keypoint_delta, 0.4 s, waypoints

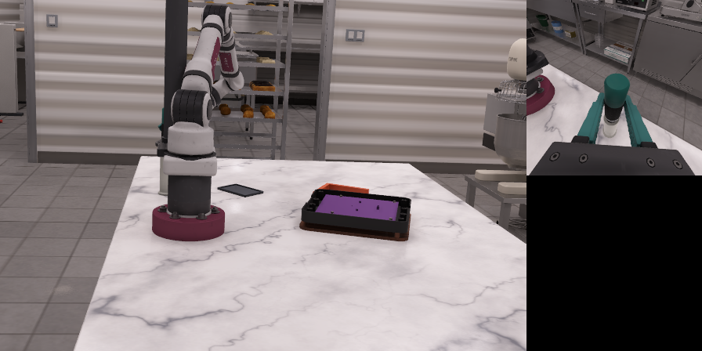R -252 310 1896, -70 52 -48, -56 0 83, 34. Camera 498, 1 22 97, 100 -5 0

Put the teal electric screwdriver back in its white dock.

R499508500493501511509501488
